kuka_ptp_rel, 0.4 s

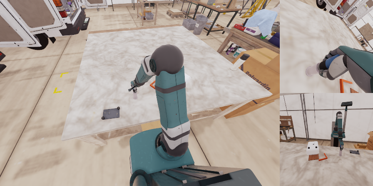R joints -12 27 122 -2 -4, 546 116 127, -6 -6 -100, 96 26 -7, 28, tips 15 27 124, 24 70 125, 7 69 125. Torso joints 619. Base. Camera 12 160 801, 59 -10 -80, -17 -99 0

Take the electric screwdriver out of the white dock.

PTP_REL {A1 0.08, A2 -5.99, A3 -0.08, A4 6.03, A5 -0.07}
GRIP(13.3)
